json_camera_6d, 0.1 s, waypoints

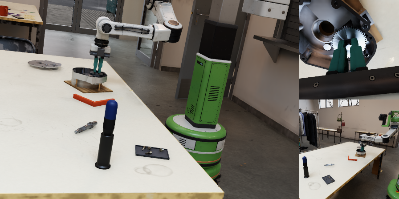R -259 -147 2057, -18 94 27, 96 12 24, 11. Base. Camera 553, 17 -95 -27
{"arm": {"position": [-0.259, -0.147, 2.057], "rotation": [-0.198, -0.306, 0.931, 0.963, 0.119, 0.244], "gripper": 0.011}, "base": [0.000, 0.000, 0.000]}

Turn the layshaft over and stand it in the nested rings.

{"arm": {"position": [-0.260, -0.149, 2.056], "rotation": [-0.197, -0.310, 0.930, 0.961, 0.127, 0.246], "gripper": 0.000}, "base": [0.000, 0.000, 0.000]}
